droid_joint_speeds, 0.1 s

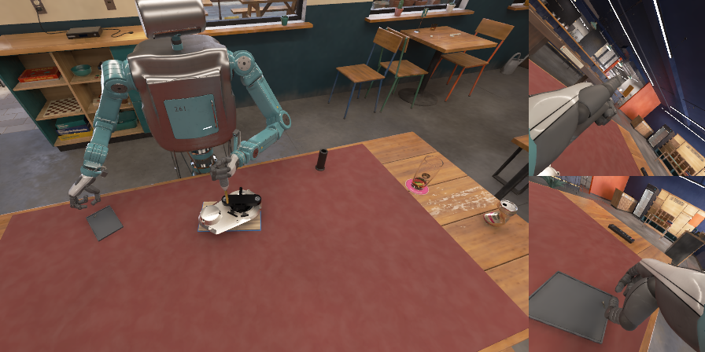R joints -25 28 18 129 -2 -78 83, 321 -467 59, 25 4 -97, 31 -95 4, 5, tips 18 33 107, 18 61 108, 7 44 74. L joints 26 31 -44 110 32 -2 94, 485 0 281, 8 -99 12, -99 -9 -10, 0, tips 67 -94 80, 22 -41 76, 5 -42 75. Torso joints 312. Base. Camera 1105 17 850, -67 21 -71, 29 96 1

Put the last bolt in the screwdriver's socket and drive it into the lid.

[-0.07, 0.07, 0.03, 0.03, 0.04, -0.02, 0.11, 0.95, 0.000, 0.000, 0.000, 0.000, 0.000, 0.000, 0.000, 0.000, 0.000, 0.00, -0.01, 0.02, 0.03, 0.00, -0.03, 0.00, 1.00, 0.000, 0.000, 0.000, 0.000, 0.000, 0.000, 0.000, 0.000, 0.000, -0.007, 0.000, 0.000, 0.00]
